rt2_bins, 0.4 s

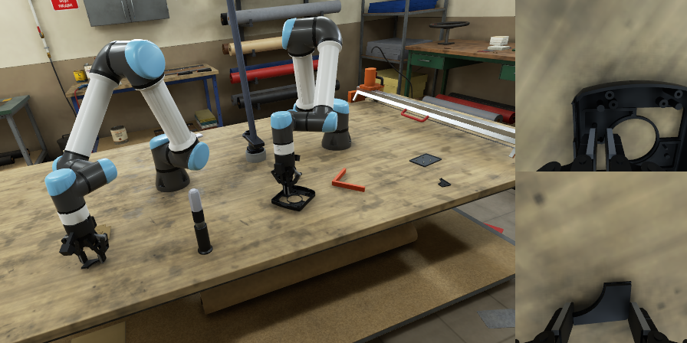R 479 -721 24, -1 0 -100, -39 -92 0, 53. L 398 -9 34, 9 0 -100, 81 58 7, 8. Camera 1444 -449 684, -85 27 -45, 34 94 -9

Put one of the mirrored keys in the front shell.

0 128 128 133 128 128 128 109 128 128 128 128 128 128 228
